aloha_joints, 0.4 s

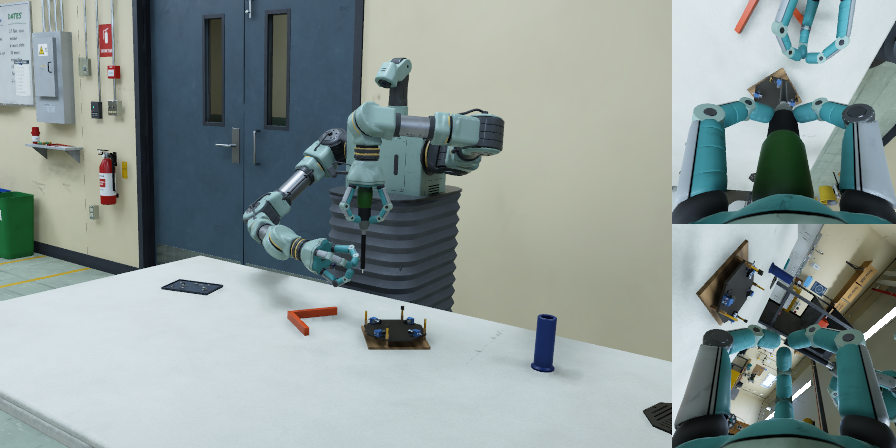R joints 52 15 -69 80 -63 39 94, 503 173 137, 0 99 -13, 1 13 99, 10, tips 0 -13 133, 11 7 133, -11 6 133. L joints 106 38 -96 92 -116 114 -125, 530 217 261, 0 0 -100, -77 -64 0, 24, tips 0 20 132, 17 -10 131, -17 -10 132. Torso joints 332. Base. Camera 1810 1041 538, -80 -57 -18, -58 81 3
[1.849, 0.671, -1.675, 1.605, -2.020, 1.998, -2.180, 0.17, 0.000, 0.020, 0.132, 0.017, -0.010, 0.131, -0.017, -0.010, 0.132, 0.907, 0.264, -1.212, 1.395, -1.093, 0.676, 1.634, 0.07, 0.000, -0.013, 0.133, 0.011, 0.007, 0.133, -0.011, 0.006, 0.133, 0.332, 0.000, 0.000, 0.000]

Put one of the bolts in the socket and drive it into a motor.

[1.715, 0.686, -1.696, 1.385, -2.104, 1.902, -1.965, 0.06, 0.000, 0.004, 0.122, -0.004, 0.003, 0.113, 0.004, 0.003, 0.115, 1.072, 0.474, -1.372, 1.527, -1.167, 0.706, 1.864, 0.07, 0.000, -0.013, 0.133, 0.012, 0.007, 0.133, -0.012, 0.006, 0.133, 0.332, 0.000, 0.000, 0.000]
